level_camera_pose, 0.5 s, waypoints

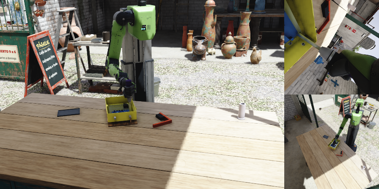R -122 635 1625, -34 8 -94, 94 9 -34, 0, tips 37 65 101, 19 34 72, 6 33 71, -9 29 67. Base. Camera 1590, -1 37 93, 100 3 0
R469659656466508406594509466000t500500500i500500500m500500500r500500500 B500500500

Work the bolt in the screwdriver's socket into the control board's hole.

R470660656465509407594509466000t497505497i502511481m500512486r498514486
